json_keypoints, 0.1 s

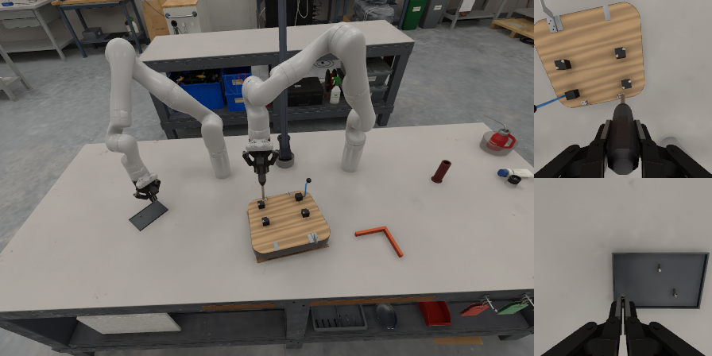R 257 -625 57, 0 2 -100, 76 -66 -1, 2. L 312 -113 257, 1 -2 -100, 0 -100 2, 30. Camera 1043 -77 929, -71 -2 -71, 2 100 -5
{"right": {"points": [256.7, -627.0, 176.6, 248.5, -617.6, 56.8, 265.1, -632.0, 56.5]}, "left": {"points": [310.5, -111.3, 377.0, 312.3, -138.4, 257.4, 312.2, -87.9, 256.6]}}

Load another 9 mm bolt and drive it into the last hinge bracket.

{"right": {"points": [272.6, -608.0, 199.5, 264.8, -587.6, 81.1, 280.8, -599.5, 79.7]}, "left": {"points": [310.5, -111.1, 371.0, 312.3, -131.9, 251.2, 312.2, -92.2, 250.8]}}
